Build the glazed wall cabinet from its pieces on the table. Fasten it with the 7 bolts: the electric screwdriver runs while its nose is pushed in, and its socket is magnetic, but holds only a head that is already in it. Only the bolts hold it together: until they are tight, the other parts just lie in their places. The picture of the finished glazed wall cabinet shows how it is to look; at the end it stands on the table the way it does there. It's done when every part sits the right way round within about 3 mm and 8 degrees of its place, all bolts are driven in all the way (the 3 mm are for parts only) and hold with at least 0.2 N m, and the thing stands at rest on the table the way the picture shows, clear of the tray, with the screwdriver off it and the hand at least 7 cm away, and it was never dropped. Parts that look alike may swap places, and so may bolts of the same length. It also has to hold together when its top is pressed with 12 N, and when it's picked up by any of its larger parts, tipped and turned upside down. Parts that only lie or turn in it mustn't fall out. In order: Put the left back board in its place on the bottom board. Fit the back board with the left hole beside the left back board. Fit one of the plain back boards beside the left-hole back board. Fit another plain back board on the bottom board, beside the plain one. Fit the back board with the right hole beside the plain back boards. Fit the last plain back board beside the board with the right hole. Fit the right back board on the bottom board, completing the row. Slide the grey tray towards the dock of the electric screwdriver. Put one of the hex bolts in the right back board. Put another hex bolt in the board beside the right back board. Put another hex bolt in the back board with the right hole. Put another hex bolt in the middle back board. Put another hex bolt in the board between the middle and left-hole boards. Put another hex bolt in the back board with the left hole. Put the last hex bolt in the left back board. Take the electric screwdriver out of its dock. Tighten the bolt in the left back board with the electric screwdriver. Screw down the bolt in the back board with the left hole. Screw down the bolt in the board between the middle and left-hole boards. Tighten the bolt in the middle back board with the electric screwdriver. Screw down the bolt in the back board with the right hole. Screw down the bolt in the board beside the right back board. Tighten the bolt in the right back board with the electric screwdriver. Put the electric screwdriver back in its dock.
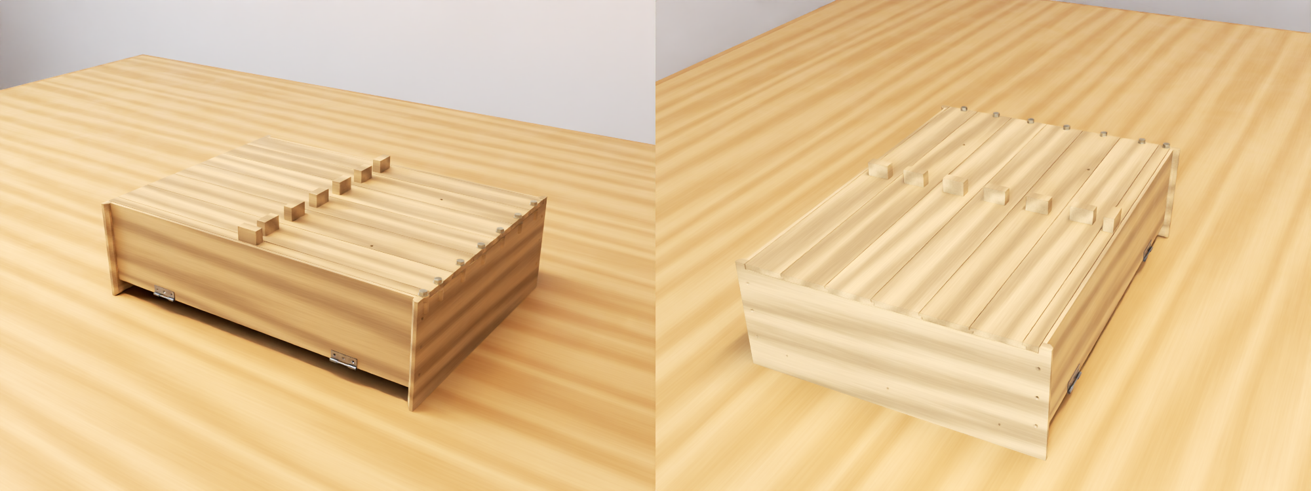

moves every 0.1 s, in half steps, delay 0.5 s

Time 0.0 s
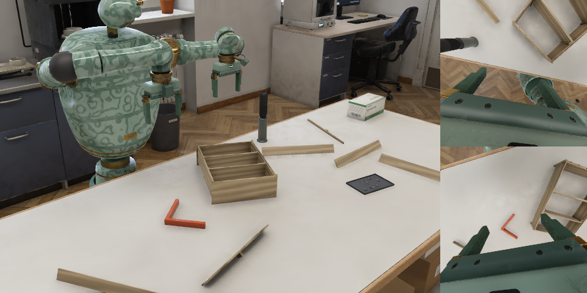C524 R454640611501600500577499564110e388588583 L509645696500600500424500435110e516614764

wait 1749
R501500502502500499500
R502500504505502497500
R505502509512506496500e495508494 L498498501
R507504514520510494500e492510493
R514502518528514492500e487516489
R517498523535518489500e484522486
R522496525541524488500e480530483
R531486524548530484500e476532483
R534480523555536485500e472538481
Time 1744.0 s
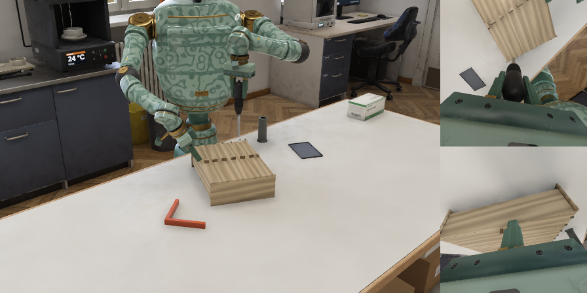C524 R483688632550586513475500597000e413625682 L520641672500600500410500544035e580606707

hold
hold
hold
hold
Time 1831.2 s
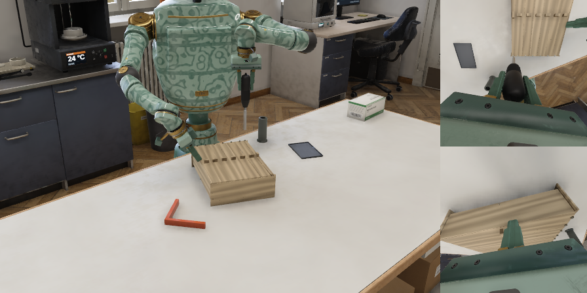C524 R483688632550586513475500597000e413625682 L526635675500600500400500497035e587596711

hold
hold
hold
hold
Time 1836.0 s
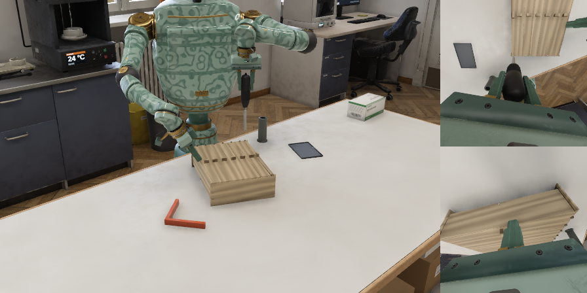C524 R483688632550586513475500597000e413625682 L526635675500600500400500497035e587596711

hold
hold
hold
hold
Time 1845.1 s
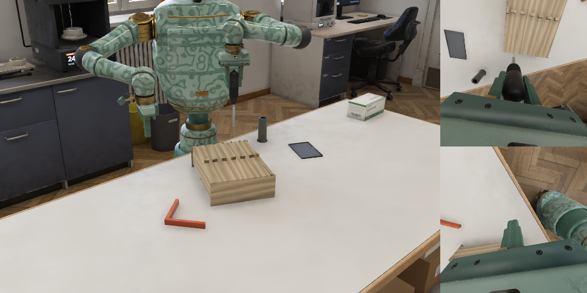C524 R434672649501600501467499594000e375606690 L515632676500600499402500483035e580591705

B461529526
B459530528
B458530528
B460529527
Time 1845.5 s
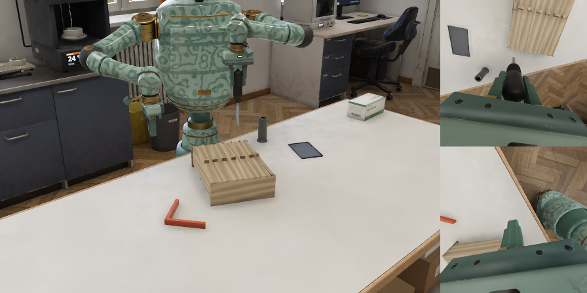C524 R443672655501600501464499593000e382606694 L523632685500600499402500479035e586591717

B465526524
B471521520
B479515514
B488509508
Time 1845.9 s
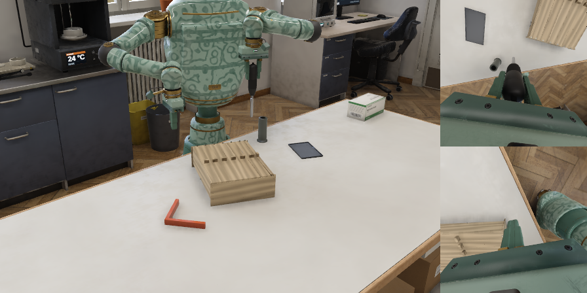C524 R462672672500600501456499590000e398606706 L539632708500600499404500471035e600591745

hold
hold
hold
hold
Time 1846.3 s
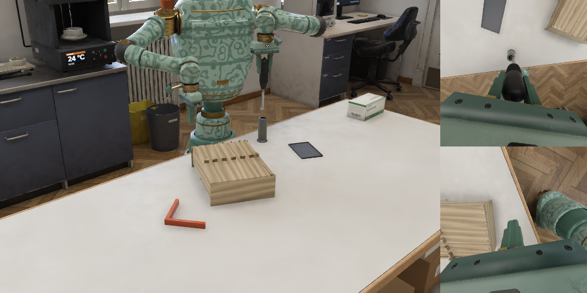C524 R474672685500600501451499587000e407606714 L549631725500600499406499466035e607591763

hold
hold
hold
hold
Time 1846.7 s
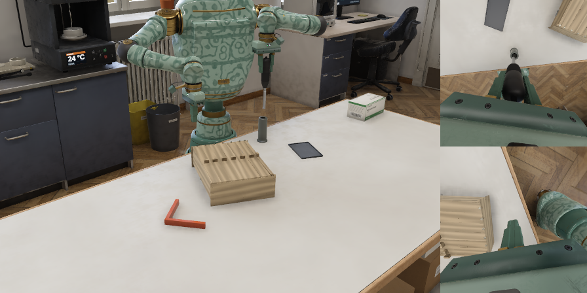C524 R476672687500600501450499587000e410606716 L551632728500600499406500465035e609591769

hold
hold
hold
hold
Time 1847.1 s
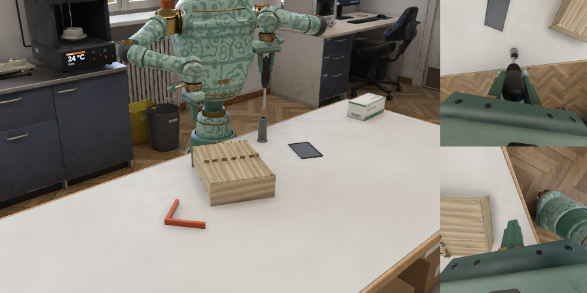C524 R476672687500600501450499587000e410606716 L551632728500600499406500465035e609591769

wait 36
L498500501
L496512500
L495528498
L495542498
L496548500
L496554502
L498556501e497552506
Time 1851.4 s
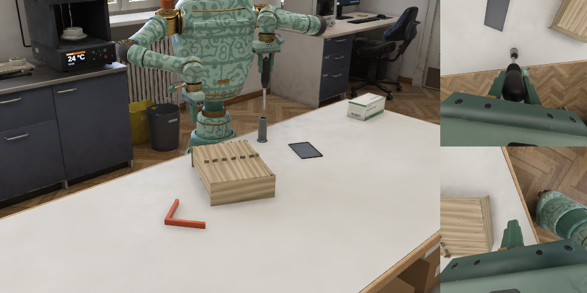C524 R476672687500600501450499587000e410606716 L550633728500600499406500465035e609591768

L501558502
L502558504
L502556504
L501552502
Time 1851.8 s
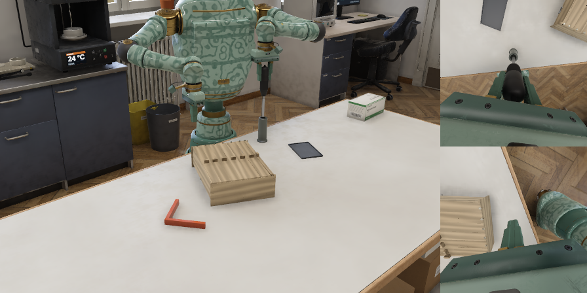C524 R476672687500600501450499587000e410606716 L549642727500600499406500465035e608597768

L501542502
L499532503
L499524503e495526507
L499520503
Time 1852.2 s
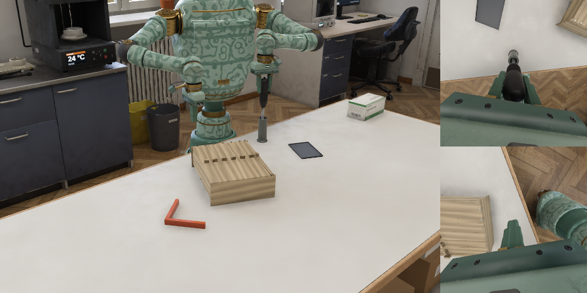C524 R476672687500600501450499587000e410606716 L550657727500600499406500465035e607610771

L500514500
L500508500
L498506501
L499504503
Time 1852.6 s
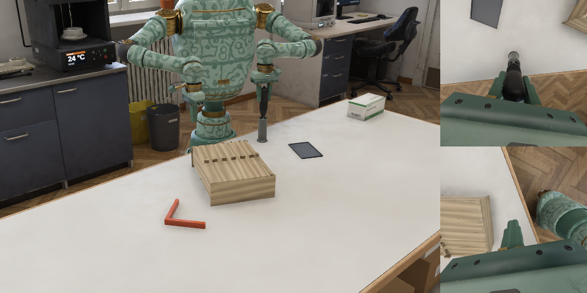C524 R476672687500600501450499587000e410606716 L550665727500600499406500465035e606616773

hold
hold
hold
hold
